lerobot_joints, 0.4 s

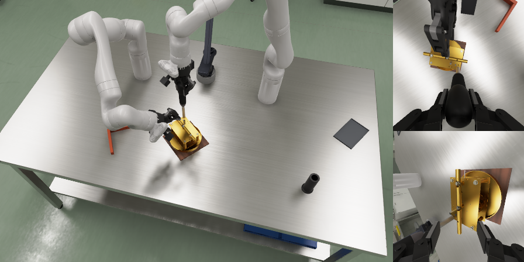R joints 3 52 -29 75 -13 79 29, 436 -42 159, -55 37 -75, 56 -50 -66, 60. L joints 42 20 -13 87 4 73 -25, 341 -19 284, 1 -1 -100, -50 -87 1, 34. Camera 1139 258 1235, -54 -15 -83, -25 97 -1
{"right_j1.pos": 2.8, "right_j2.pos": 52.0, "right_j3.pos": -29.0, "right_j4.pos": 75.4, "right_j5.pos": -13.1, "right_j6.pos": 79.5, "right_j7.pos": 29.0, "right_grip.pos": 71, "left_j1.pos": 42.1, "left_j2.pos": 20.4, "left_j3.pos": -12.5, "left_j4.pos": 86.6, "left_j5.pos": 4.5, "left_j6.pos": 72.5, "left_j7.pos": -25.3, "left_grip.pos": 40}

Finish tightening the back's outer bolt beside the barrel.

{"right_j1.pos": 2.8, "right_j2.pos": 52.0, "right_j3.pos": -29.0, "right_j4.pos": 75.3, "right_j5.pos": -13.1, "right_j6.pos": 79.5, "right_j7.pos": 28.9, "right_grip.pos": 71, "left_j1.pos": 42.1, "left_j2.pos": 20.5, "left_j3.pos": -12.5, "left_j4.pos": 87.6, "left_j5.pos": 4.5, "left_j6.pos": 71.3, "left_j7.pos": -25.3, "left_grip.pos": 28}
